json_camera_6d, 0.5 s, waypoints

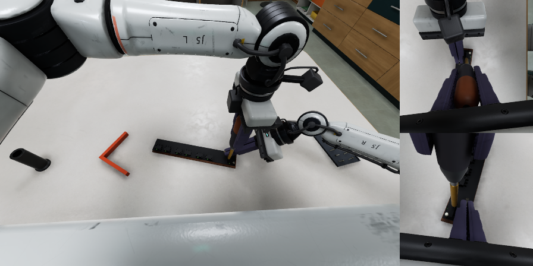R 105 70 544, -71 37 60, 4 -83 56, 2. L 103 13 418, 0 56 83, 5 83 -56, 32. Base. Camera 523, 0 -56 -83
{"right": {"position": [0.105, 0.070, 0.544], "rotation": [-0.703, -0.421, -0.574, 0.040, -0.828, 0.559], "gripper": 0.002}, "left": {"position": [0.103, 0.013, 0.418], "rotation": [0.999, -0.046, 0.026, 0.053, 0.830, -0.556], "gripper": 0.032}, "base": [0.000, 0.000, 0.000]}

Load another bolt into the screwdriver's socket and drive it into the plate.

{"right": {"position": [0.104, 0.074, 0.551], "rotation": [-0.705, -0.420, -0.572, 0.040, -0.828, 0.559], "gripper": 0.000}, "left": {"position": [0.103, 0.014, 0.418], "rotation": [0.999, -0.047, 0.027, 0.054, 0.829, -0.556], "gripper": 0.022}, "base": [0.000, 0.000, 0.000]}
